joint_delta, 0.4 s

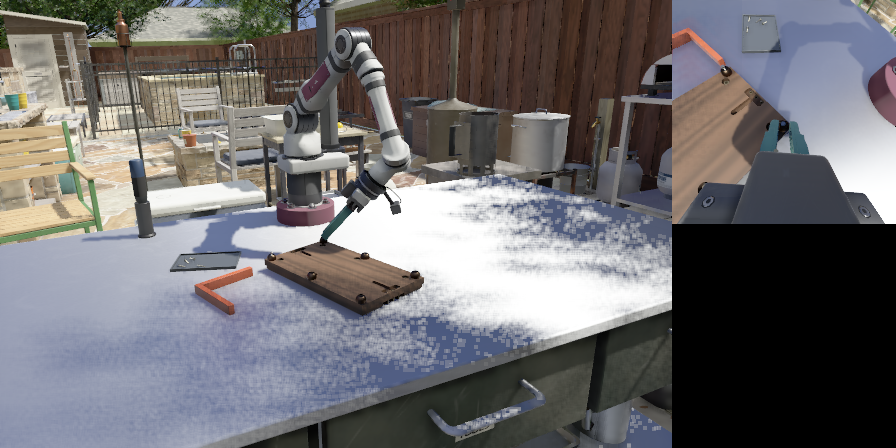R joints -13 47 107 -52 73 138, 292 -50 52, -36 -56 -75, -85 53 2, 15. Camera 1343 -471 444, -88 37 -31, 40 92 -3

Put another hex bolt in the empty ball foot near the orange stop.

R500487503499511490500
